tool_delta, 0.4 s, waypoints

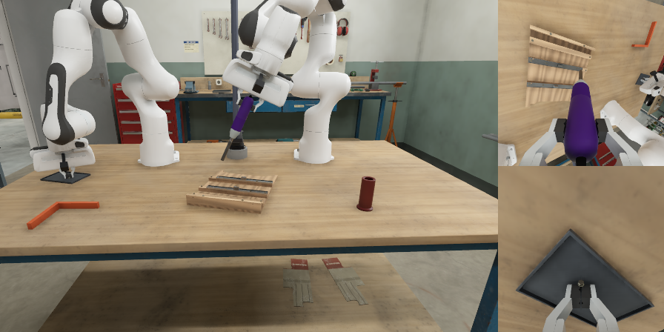R -708 410 1063, -1 100 2, -87 0 -49, 2. L -6 118 899, -42 91 -2, -91 -42 -4, 33. Camera 1186, 0 33 94, 100 0 0

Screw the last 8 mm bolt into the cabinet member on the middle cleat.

R504499483500500500498 L500500499500500500467
